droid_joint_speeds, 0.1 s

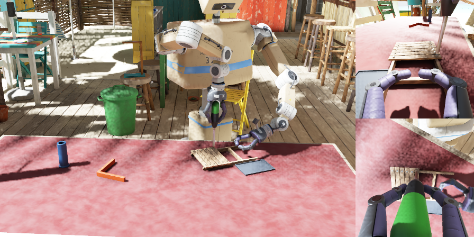R joints 110 11 -117 125 -63 4 118, 276 -151 169, -1 -5 -100, 12 99 -6, 28, tips 0 -22 146, 0 23 146. L joints 48 9 -84 50 -32 35 115, 358 -76 52, -11 -93 -34, -99 12 0, 12, tips 0 15 130, 0 -14 130. Torso joints 536. Base. Camera 1644 -1047 828, -82 43 -37, 46 89 0

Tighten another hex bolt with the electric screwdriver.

[-0.04, -0.02, -0.02, -0.04, 0.01, -0.03, -0.02, 0.90, 0.000, 0.000, 0.000, 0.000, 0.000, 0.000, 0.00, 0.00, 0.00, 0.00, 0.00, 0.00, 0.00, 0.90, 0.000, 0.000, 0.000, 0.000, 0.000, 0.000, 0.000, 0.000, 0.000, 0.00]
